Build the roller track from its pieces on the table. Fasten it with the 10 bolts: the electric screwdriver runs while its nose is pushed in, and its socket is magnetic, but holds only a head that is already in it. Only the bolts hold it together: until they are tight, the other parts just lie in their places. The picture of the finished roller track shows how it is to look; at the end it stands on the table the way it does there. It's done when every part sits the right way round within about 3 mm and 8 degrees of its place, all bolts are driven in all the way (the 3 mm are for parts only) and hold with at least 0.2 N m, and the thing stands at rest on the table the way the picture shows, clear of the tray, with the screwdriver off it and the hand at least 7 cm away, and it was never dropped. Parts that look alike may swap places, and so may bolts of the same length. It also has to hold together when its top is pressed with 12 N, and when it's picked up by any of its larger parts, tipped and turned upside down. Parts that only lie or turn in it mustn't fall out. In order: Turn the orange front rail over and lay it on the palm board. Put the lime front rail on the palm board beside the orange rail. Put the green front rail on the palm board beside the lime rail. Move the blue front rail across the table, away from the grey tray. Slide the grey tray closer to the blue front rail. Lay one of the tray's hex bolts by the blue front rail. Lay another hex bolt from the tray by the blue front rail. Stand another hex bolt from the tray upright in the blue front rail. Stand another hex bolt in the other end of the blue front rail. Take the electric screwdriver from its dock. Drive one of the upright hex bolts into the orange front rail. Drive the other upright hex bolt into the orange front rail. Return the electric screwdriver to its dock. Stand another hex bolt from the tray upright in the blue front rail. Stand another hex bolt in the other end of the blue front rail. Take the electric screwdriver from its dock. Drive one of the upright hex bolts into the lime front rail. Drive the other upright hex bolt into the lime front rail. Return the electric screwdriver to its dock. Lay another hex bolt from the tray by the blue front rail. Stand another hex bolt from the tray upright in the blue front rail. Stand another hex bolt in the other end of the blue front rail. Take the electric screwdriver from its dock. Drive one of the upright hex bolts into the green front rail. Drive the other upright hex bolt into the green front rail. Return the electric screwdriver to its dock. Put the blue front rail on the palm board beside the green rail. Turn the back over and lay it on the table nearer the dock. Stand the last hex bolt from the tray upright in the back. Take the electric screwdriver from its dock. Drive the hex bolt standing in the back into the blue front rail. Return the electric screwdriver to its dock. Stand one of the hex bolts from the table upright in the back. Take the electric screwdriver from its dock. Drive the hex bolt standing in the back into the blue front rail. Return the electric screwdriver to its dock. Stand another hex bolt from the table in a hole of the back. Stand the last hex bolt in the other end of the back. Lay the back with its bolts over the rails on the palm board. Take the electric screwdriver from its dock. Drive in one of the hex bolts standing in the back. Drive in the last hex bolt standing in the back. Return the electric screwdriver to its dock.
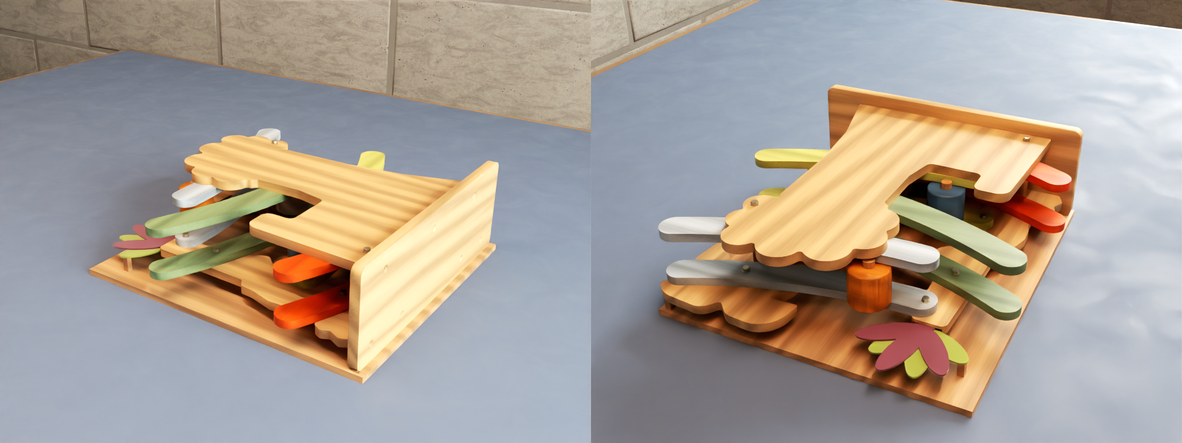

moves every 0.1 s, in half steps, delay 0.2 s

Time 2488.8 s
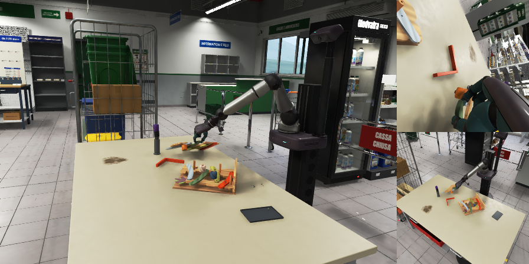C513 R504613675484589543404497471010t518530624i517565625m507545563r490543556l478542551e605512648

R505548484493500507500e463500538
R505542489493500507500e463498542
R504528493
hold
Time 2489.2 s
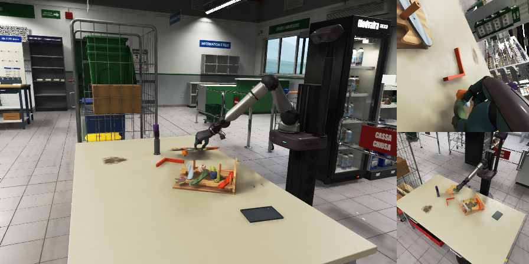C513 R505622671480589540405491472010t517530624i518565625m507545563r490543556l478542551e600513653

hold
Ri503470486
hold
hold
R502500501499500502500
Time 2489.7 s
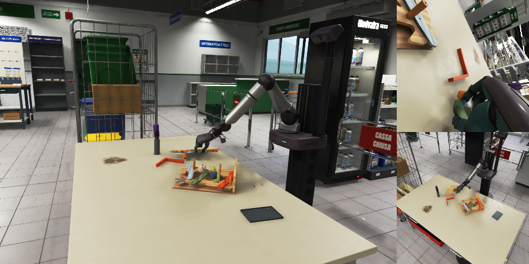C513 R505625670479590539405489472010t516530624i516565625m507545563r490543556l478542551e599513654

R503512499498500503500
R506524499496500507500
R504530501496500507500
R502528504496500507500
R501520503
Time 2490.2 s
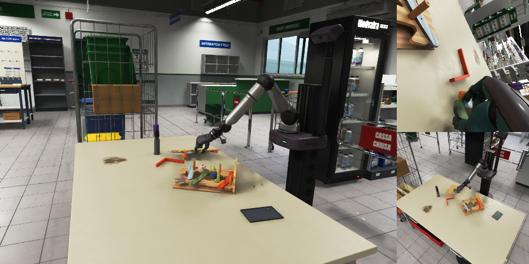C513 R505628670477590538405487472010t516530624i516565625m507545563r490543556l478542551e596514657

R502514501498500503500
hold
hold
R499500502497500501500i505471487
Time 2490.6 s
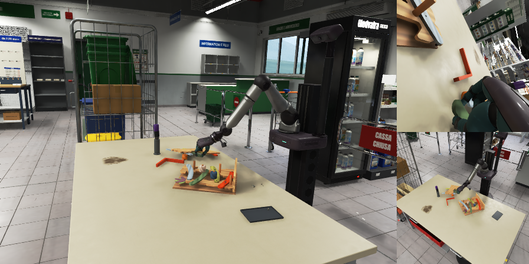C513 R506631670475589537405485472010t517530624i516565625m507545563r490543556l478542551e593515659

hold
hold
hold
hold
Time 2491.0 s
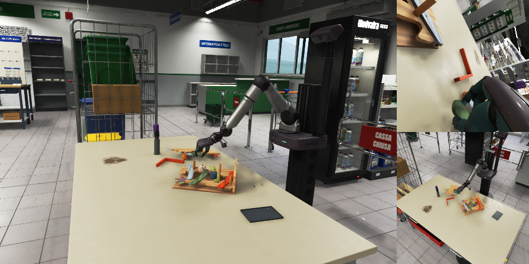C513 R505632670475590536405484472010t516530624i515565625m507545563r490543556l478542551e593515660

Rt503529488
R501500503t502523492i504477492
Rt501508498i501492498
Rt500499500i500501500
Rt500497500i500503500
Rt500496500i500505500
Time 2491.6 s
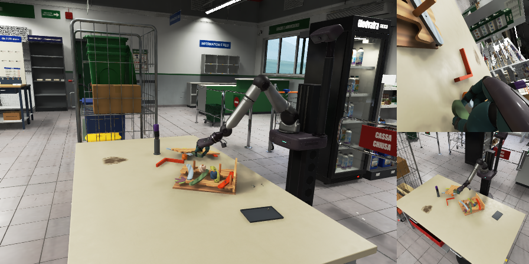C513 R505632670475590536405484472011t516529624i515565625m507545563r490543556l478542551e593515660

Rt500494500i500506500m500499505r500498504l500500503
Rt499494500i500504500m500499506r500499504l500499503
Ri500501500m499500507r500498507l501498506
Rt499494500i500504500m499500506l500499503
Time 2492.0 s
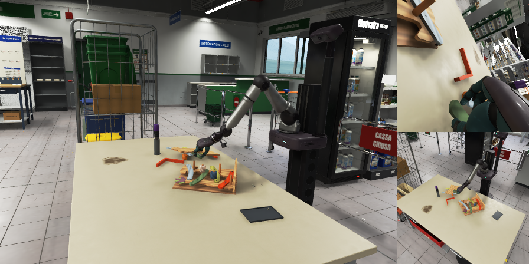C513 R505632670475590536405484472019t516523624i515571625m507544565r490542558l478541552e593515660

Rm500500505r499500503l500500503
Rt500497500r500500502l500500502
Rm500500502r500500502
R502498501
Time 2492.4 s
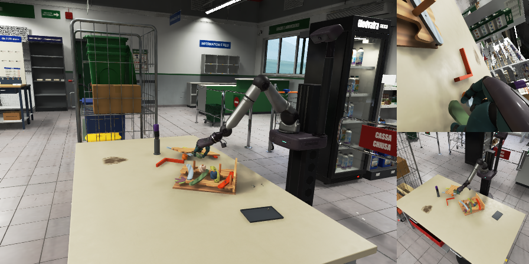C513 R505632670475590536405484472028t515517624i515576625m506544573r490541564l478540557e593515660

R502490501r500500502l500500501
R502482501
R503466502l500499501
R505458503
R505458503
